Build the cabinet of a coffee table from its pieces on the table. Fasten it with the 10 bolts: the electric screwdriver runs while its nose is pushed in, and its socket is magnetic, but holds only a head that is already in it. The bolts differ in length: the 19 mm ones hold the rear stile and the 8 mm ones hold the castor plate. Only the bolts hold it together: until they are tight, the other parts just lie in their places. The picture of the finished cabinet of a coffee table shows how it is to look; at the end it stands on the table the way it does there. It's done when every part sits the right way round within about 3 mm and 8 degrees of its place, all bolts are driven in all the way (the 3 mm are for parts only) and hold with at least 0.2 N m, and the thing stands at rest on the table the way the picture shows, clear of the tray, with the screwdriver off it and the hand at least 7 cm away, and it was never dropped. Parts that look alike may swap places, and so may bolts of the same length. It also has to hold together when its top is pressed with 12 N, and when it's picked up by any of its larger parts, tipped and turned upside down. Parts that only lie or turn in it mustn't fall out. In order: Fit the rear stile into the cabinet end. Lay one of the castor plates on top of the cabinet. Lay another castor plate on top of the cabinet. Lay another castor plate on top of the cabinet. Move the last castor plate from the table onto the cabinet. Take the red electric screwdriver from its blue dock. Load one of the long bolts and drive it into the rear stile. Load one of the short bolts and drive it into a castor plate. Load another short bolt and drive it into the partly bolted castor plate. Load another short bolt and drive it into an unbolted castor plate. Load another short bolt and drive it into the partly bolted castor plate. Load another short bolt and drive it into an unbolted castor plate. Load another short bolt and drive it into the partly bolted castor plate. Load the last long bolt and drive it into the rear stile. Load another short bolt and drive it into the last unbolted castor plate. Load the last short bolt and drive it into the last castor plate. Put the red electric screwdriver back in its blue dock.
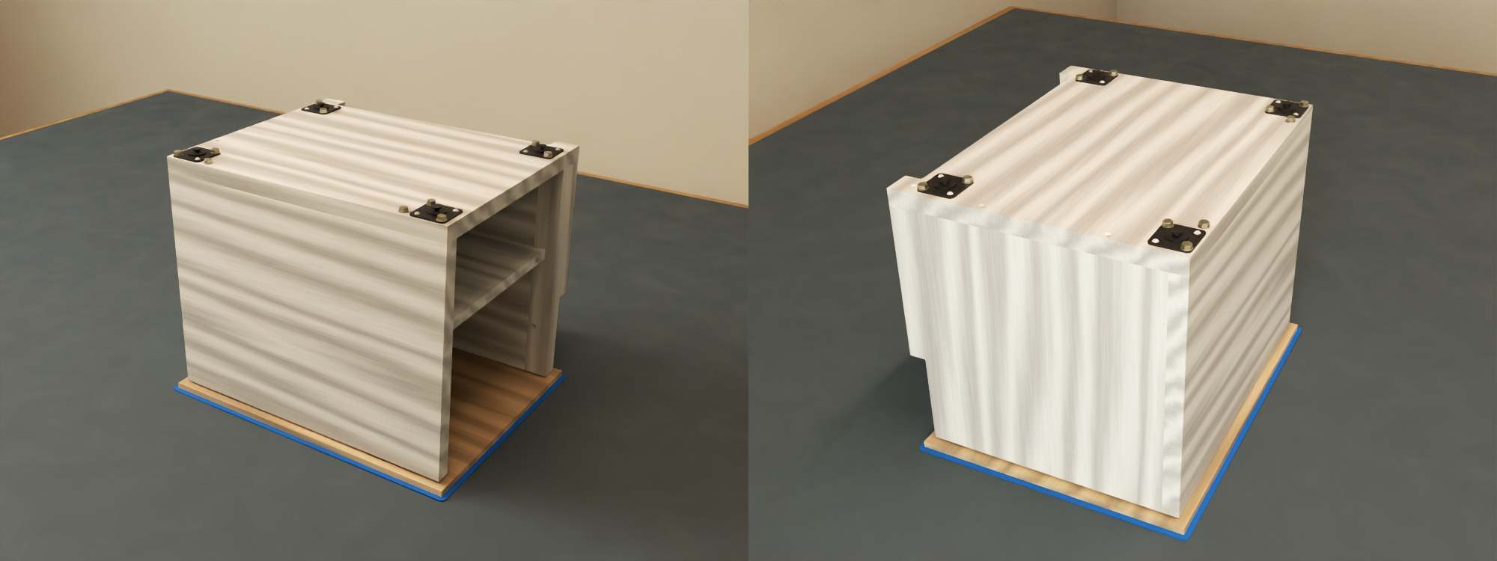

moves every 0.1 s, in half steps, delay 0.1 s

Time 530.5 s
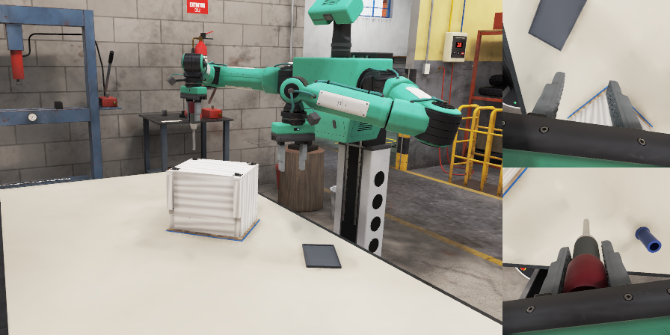C514 R446566700500600499434501575036e462526794 L531579558500600500405500468050e620542537

R493504600500524500500
R492508599500524500500
R491512593500522500500
R492520590502522499500
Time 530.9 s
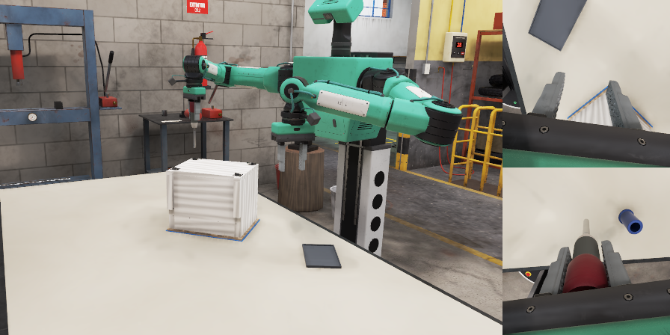C514 R444568721500600498448501586036e477526811 L531579558500600500405500468050e620541537

R495528592502522499500
R498536589500522500500
R499540578500520500500
R500538561501516502500
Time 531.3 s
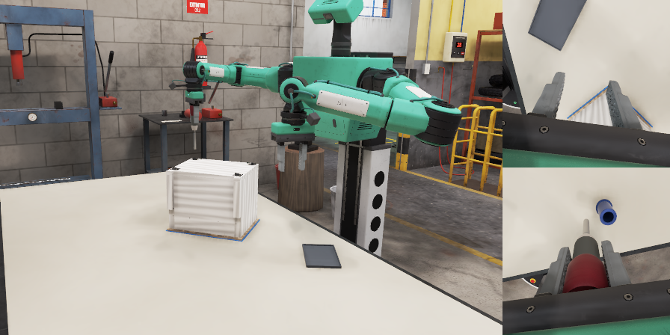C514 R442574738500600499461501592036e488526820 L531579558500600500405500468050e620541537

R498534540501512502500
R501524523
R502516512500504500500
R504506505
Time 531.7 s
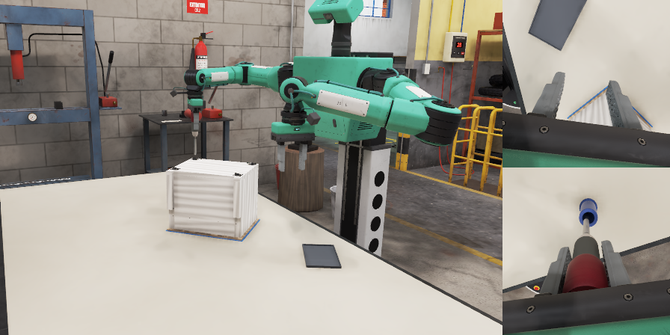C514 R441583748500600499470501595036e496525825 L531579558500600500405500468050e620541537

hold
hold
R502496499
hold
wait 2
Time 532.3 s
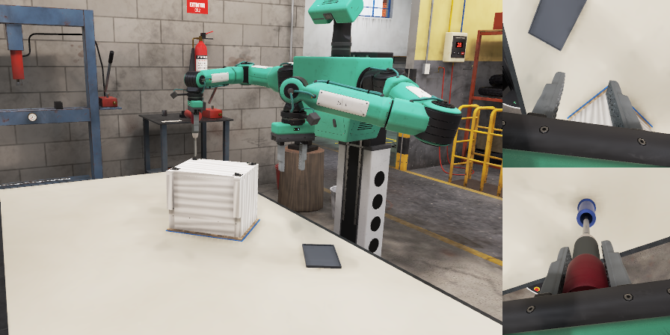C514 R441584749500600499470501596036e497525825 L531579558500600500405500468050e620541537

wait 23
R504500499
R504506499
R504518499
R504534499
R502550499
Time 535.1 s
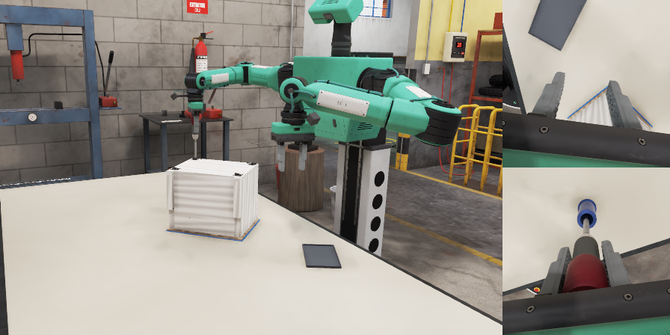C514 R442587748500600499470501596036e496525824 L531579558500600500405500468050e620541537

R501562498
R501566498
R500564500
R501554504
